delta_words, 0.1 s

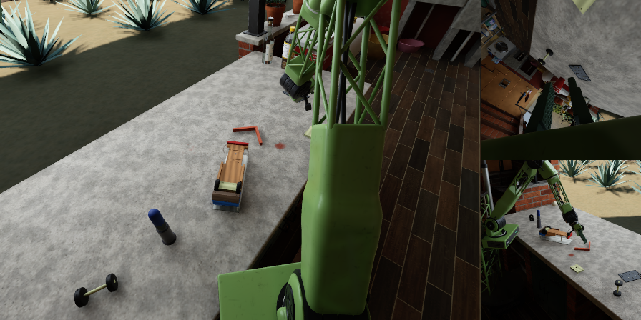R 321 536 896, 49 59 65, -72 68 -8, 26. Base. Head -8 48. Camera 740, 0 74 67, 100 0 0

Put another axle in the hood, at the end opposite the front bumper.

R right 35 down 6 away 40 tipaway 1 cw 2 tipright 9 E501500
